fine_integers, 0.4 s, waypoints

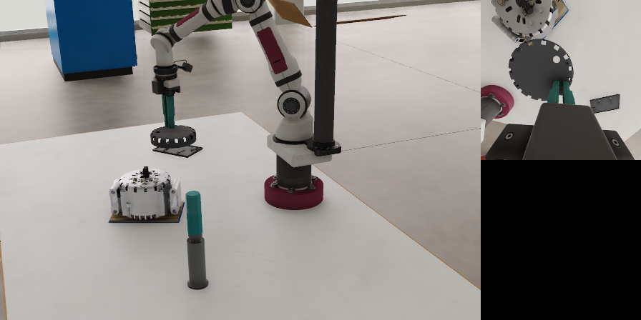R 298 -222 962, -1 -1 -100, 33 -95 1, 7. Camera 748 1583 1561, -32 -87 -36, -93 36 -2
29785,-22229,96248,30864,5165,-240,665

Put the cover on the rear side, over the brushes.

35351,-18026,97979,30512,7348,-155,0
